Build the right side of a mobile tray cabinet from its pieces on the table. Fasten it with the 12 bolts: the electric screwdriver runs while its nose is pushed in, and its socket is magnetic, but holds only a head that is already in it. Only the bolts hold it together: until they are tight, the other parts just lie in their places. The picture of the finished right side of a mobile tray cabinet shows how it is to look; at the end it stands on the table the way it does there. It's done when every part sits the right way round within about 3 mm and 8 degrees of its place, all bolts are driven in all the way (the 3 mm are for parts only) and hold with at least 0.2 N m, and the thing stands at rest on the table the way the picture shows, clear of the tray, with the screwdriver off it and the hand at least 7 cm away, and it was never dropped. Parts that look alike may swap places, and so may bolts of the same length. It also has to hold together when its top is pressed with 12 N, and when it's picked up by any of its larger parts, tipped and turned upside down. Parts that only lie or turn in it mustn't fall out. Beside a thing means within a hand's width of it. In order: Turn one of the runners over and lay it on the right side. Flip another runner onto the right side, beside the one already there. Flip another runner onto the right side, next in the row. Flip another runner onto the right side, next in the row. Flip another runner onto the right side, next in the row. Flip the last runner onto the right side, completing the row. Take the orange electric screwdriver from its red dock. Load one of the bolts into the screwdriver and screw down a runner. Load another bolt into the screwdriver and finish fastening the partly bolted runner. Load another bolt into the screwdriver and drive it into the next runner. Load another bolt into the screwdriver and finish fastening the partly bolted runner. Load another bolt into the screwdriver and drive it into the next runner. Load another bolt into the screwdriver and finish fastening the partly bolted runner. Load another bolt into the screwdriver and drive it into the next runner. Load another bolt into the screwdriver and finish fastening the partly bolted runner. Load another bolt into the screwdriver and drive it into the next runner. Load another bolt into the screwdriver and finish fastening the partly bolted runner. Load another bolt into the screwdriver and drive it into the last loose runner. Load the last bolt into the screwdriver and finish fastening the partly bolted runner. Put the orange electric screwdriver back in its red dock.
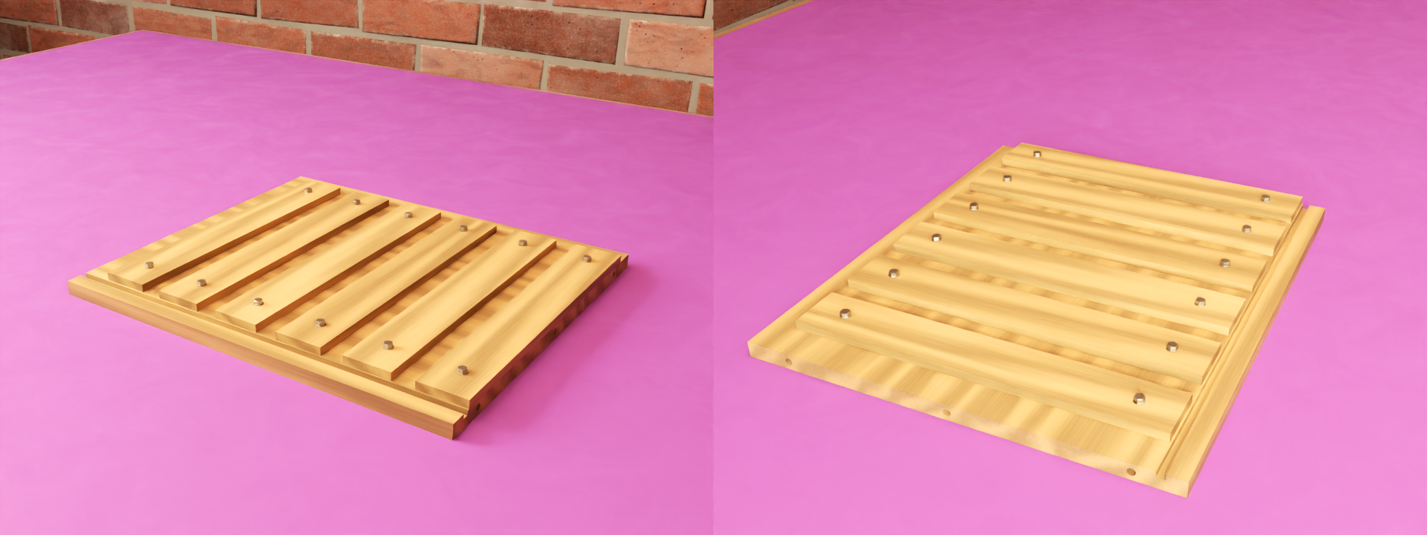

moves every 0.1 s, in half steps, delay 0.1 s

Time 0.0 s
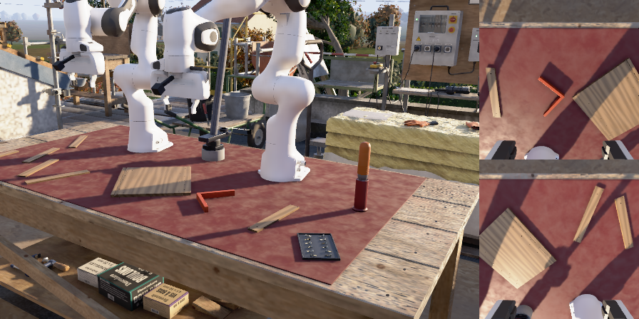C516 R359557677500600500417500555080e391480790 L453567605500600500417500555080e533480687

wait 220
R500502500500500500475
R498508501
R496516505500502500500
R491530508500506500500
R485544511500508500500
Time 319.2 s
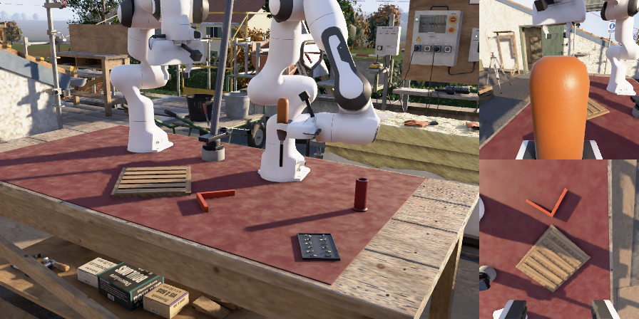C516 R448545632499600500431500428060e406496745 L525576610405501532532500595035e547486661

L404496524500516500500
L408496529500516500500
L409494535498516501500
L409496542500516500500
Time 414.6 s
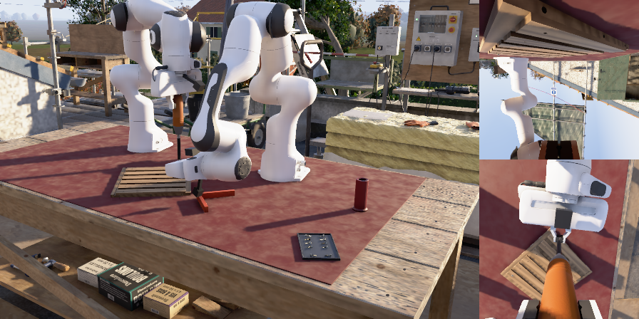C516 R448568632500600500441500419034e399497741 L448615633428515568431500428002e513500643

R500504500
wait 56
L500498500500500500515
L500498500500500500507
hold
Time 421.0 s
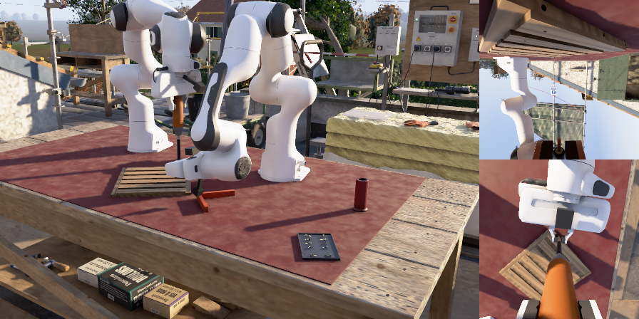C516 R448569633500600500442500418034e399497741 L448615633428515568431500428010e513499643

R500474500 L514500488
R498484501 L520500482500502500500
R493496508 L526498474496506497500
R486498515 L535500469494512497500
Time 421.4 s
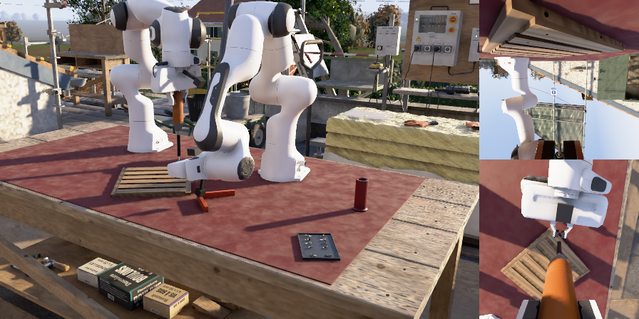C516 R448565633500600500442500418034e399496742 L450614630429515568431500428008e514499643

R476500527500502500500 L546502460489522492500
R467504539500504500500 L558506452487530489505
R457508554500504500500 L564508446480540488500
R448512563500504500500 L572514441474548487500
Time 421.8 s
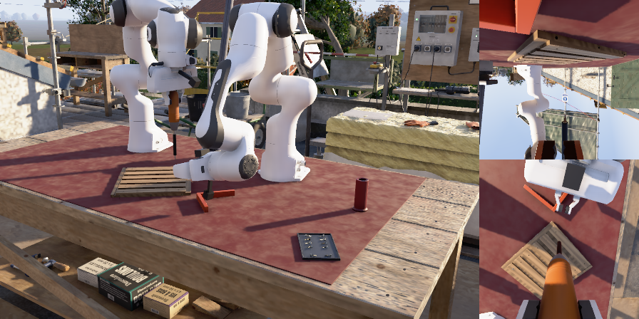C516 R443566638500600499441500419034e397492748 L460615622440524577421499439008e515500641

R443516571502504499500 L574514440469554485497
R438518574503504501500 L578518438467558486500
R437520576501504502500 L575518437466560489500
R439522575501506502500 L577518436467560494500
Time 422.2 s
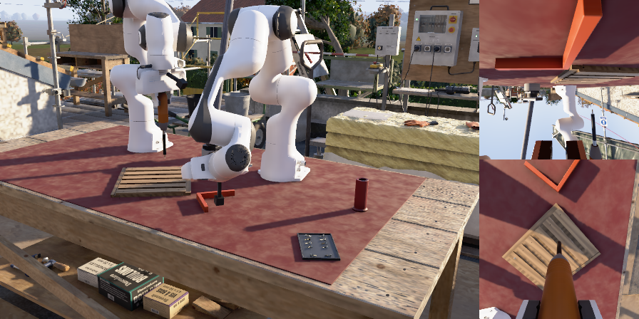C516 R431570653500600500439500421034e394485762 L476618609474545585404498472009e514503638

R437522576 L578518435465560499500
R434524578502506499500 L578520435464558502500
R432524579 L573516434463556504500
R437524579501506502500 L569516436465556508500
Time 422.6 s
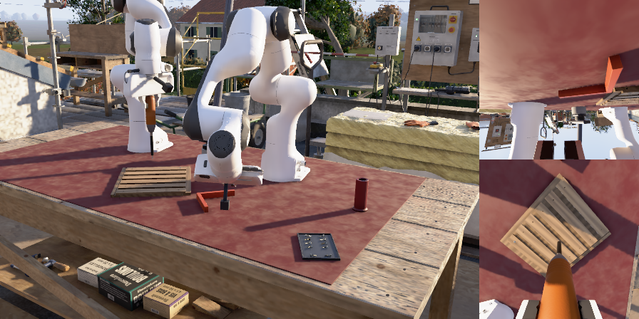C516 R418575669501600499436500423034e392481779 L493622595510566575401497515009e513503638

R439522575501506502500 L569516436467556511500
R440522573 L571518435467558514500
R443524566503504501500e489504559 L572518432469558518500
R453526559 L570518433472558523500
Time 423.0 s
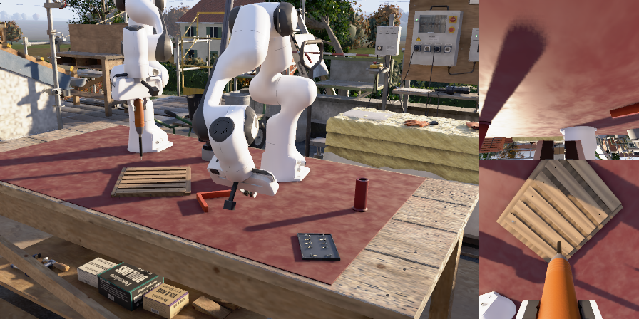C516 R404581685501600499433500425034e391480794 L508625581529582549416498554009e516500641

R464528546503502501500 L572518432474558526500
R472526532500502500500 L571516430474558528500
R481524520 L570516433478558531500
R490518510 L568516434482556533500
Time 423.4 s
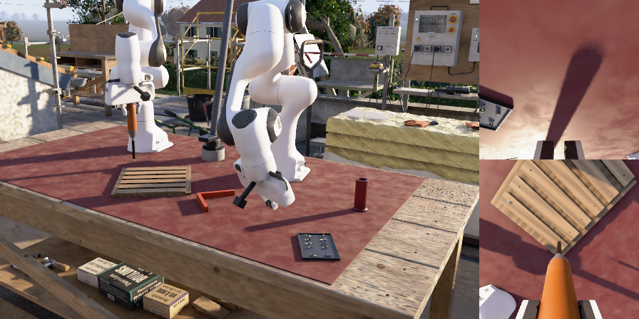C516 R396587696501600500432500427034e390481802 L523629567527594520447498585009e522498641

R497512504 L565518440485552531500
R501508502 L557520447489546529500
R500504500 L545522458492536523500
L535522469494528517500
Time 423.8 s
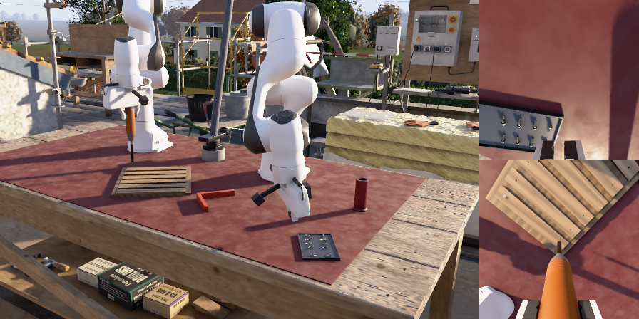C516 R395590697500600499432500427034e390481801 L536632554510599503484499599009e533500636

R500498500 L522522478496520514500
L514522485498510508500
L505518493498504505500
L503512496
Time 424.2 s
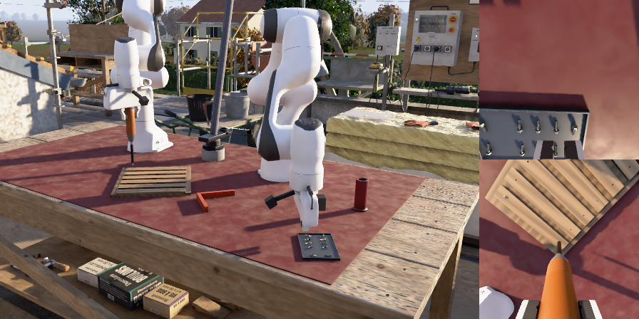C516 R395590697500600499432500427034e390481801 L542637549501600500499500600009e541505632

hold
hold
hold
hold
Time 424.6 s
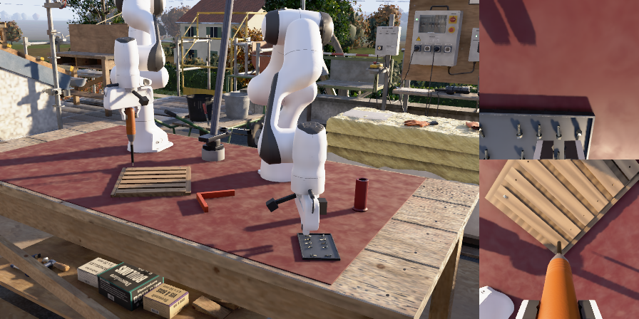C516 R395590697500600500432500427034e390481801 L542638548500600499499501600009e542506631

hold
hold
hold
hold
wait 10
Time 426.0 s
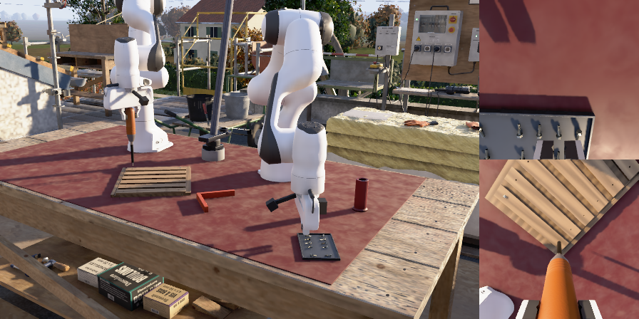C516 R395590697500600500432500427034e390481801 L542638548500600499499501600009e541506631

hold
hold
hold
hold
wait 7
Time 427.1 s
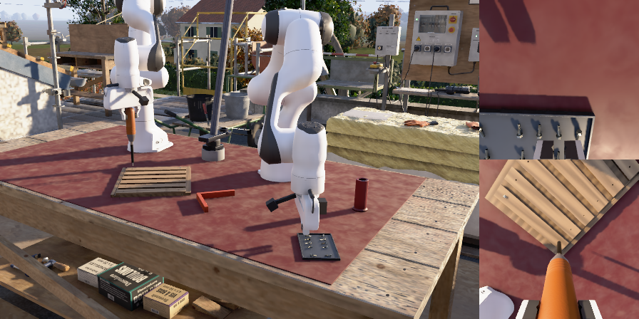C516 R395590697500600500432500427034e390481801 L542638548500600499499501600009e541506631

R500500500 L500504500
L500506500
R497504504 L500512500
R496506505 L500514500
R494506506 L500518500
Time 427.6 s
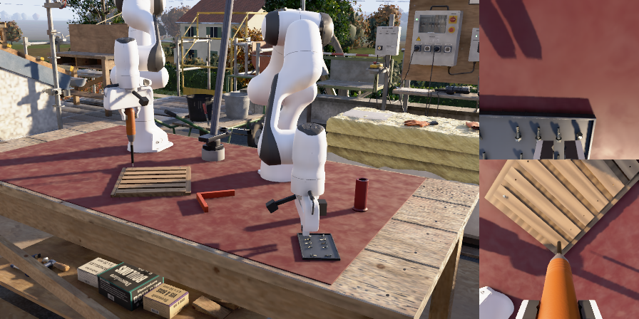C516 R394591697500600500432500427034e390481801 L542640548500600499499501600009e541506630

R496506505 L500518500
R497508502 L500516500
R498508501 L500510500
R498506501 L500506500
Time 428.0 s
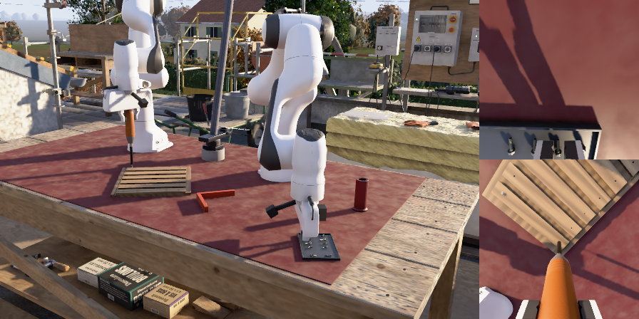C516 R393593698500600499432500427034e390481800 L542643548500600499499501600009e542509628

R501504502 L500506500
R500504500
R500502500
R500500500
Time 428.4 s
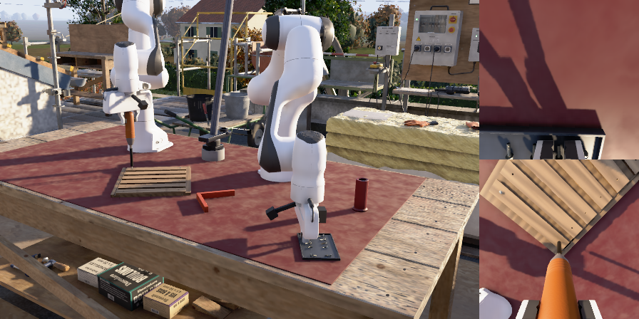C516 R393595698500600500432500427034e390481799 L542644548500600499499501600009e542509627

hold
hold
hold
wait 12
R500502500
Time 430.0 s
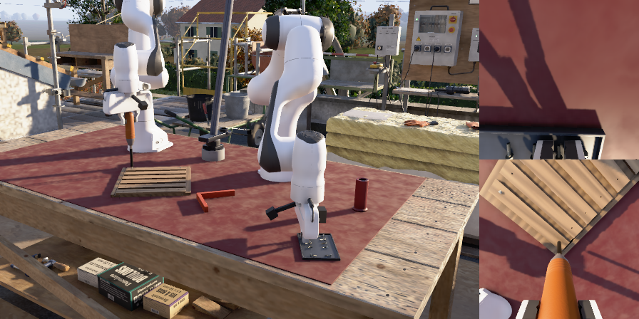C516 R393595698500600500432500427034e390481799 L542644548500600499499501600009e542509627

R500508500
R500510500
R500510500
R500512500
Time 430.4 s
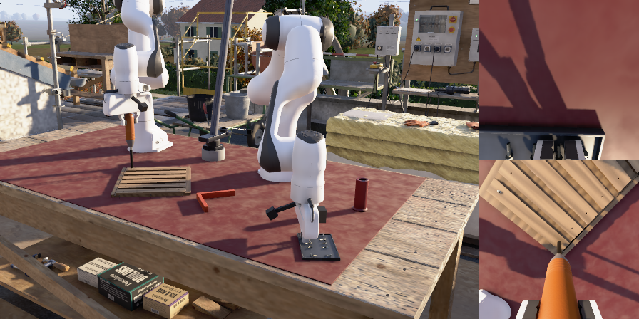C516 R393596698500600500432500427034e390481798 L542644548500600499499501600009e542509627

R500510500500502500500
R501508502
R501508502500500500500
R501510502
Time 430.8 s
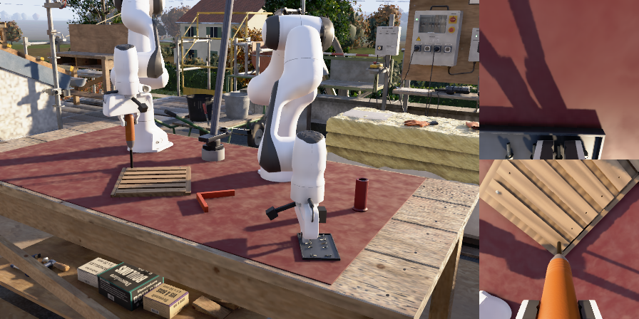C516 R393597698500600500431500428034e390480797 L542644548500600499499501600009e542509627

R499510503
hold
R499510503
hold
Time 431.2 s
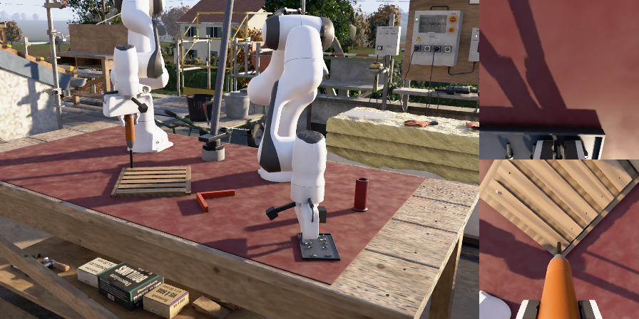C516 R393597698500600500431500427034e390480796 L542644548500600499499501600009e542509627

R501512502
hold
hold
R499510503
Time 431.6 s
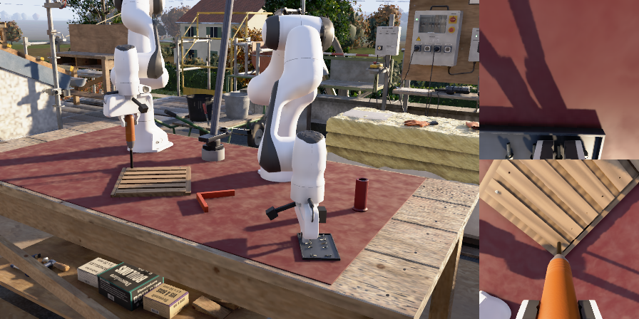C516 R393597698500600500431500427034e390480796 L542644548500600499499501600009e542509627

hold
R499510503
R499512503
hold
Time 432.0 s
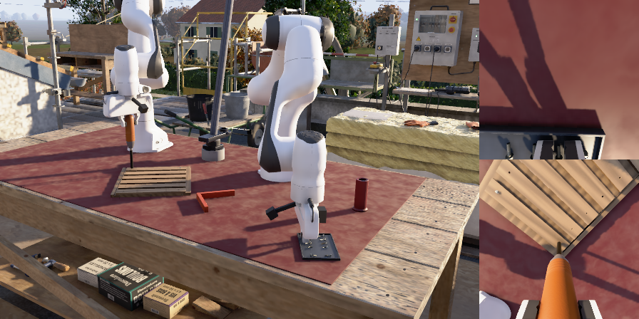C516 R393597698500600500431500427034e390480796 L542644548500600499499501600009e542509627

hold
hold
hold
hold
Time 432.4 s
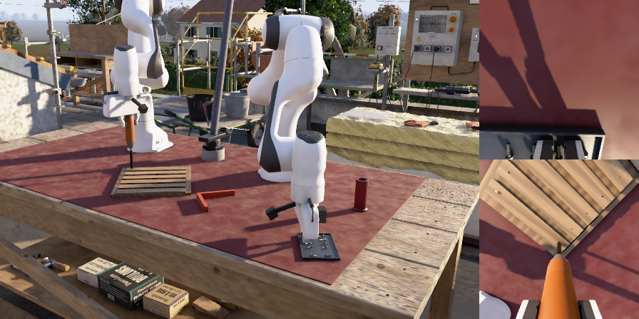C516 R393598698500600500431500427034e390480796 L542644548500600499499501600009e542509627

hold
R499512503
hold
hold
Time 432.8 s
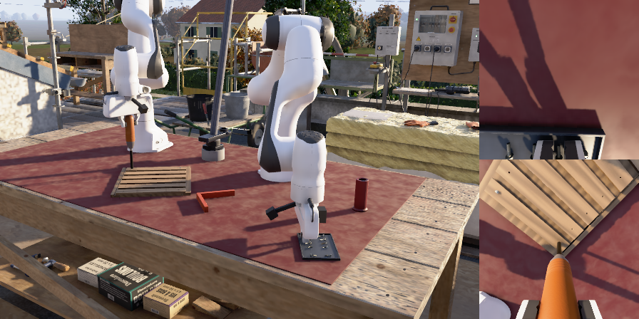C516 R393598698500600500431500427034e390480796 L542644548500600499499501600009e542509627

hold
hold
hold
hold
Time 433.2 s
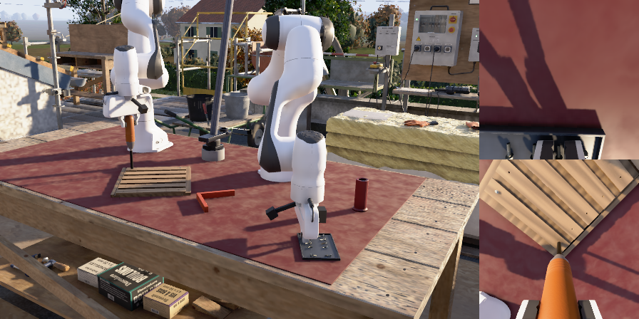C516 R393598698500600500431500427034e390480796 L542644548500600499499501600009e542509627

R501512502
hold
hold
hold
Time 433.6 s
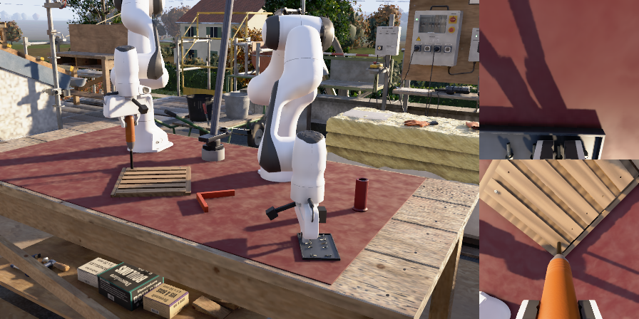C516 R393598698500600500431500427034e390480795 L542644548500600499499501600009e542509627

hold
hold
hold
R499512503
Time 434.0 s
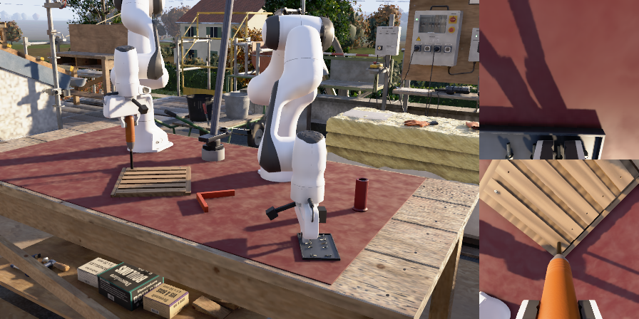C516 R393598698500600500431500427034e390480795 L542644548500600499499501600009e542509627

hold
hold
hold
hold
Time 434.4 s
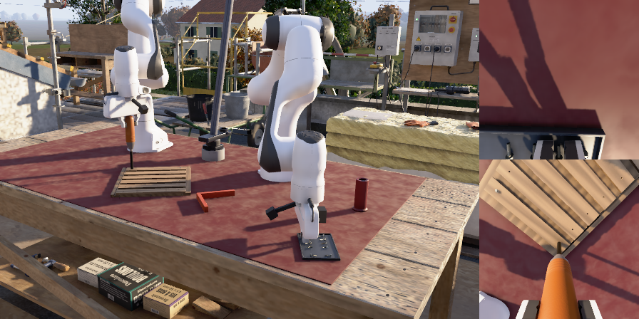C516 R393598698500600500432500427034e390480795 L542644548500600499499501600009e542509627

hold
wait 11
R499508503500498500500 L500500500500502500491
R499502503500492500500
R499484503500488500500
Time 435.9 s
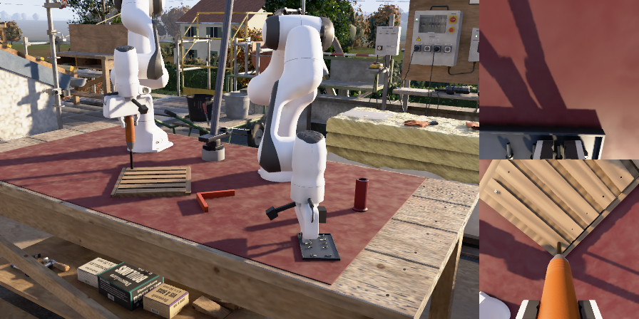C516 R393598698500600500432500427034e390480795 L542644548500600499500501600006e542509627

R502462503500486500500
R501456502500488500500
R499468498
R500488500
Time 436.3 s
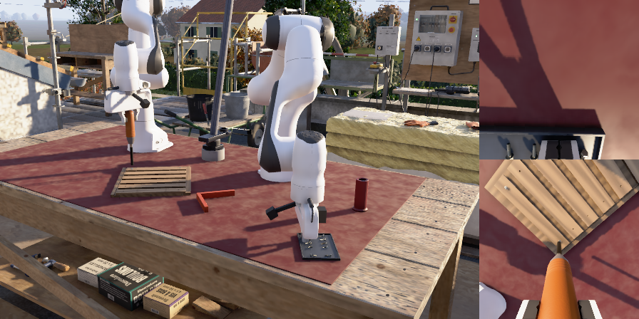C516 R394592698500600500439500421034e389481801 L542644548500600499500501600002e542509627

hold
hold
hold
hold
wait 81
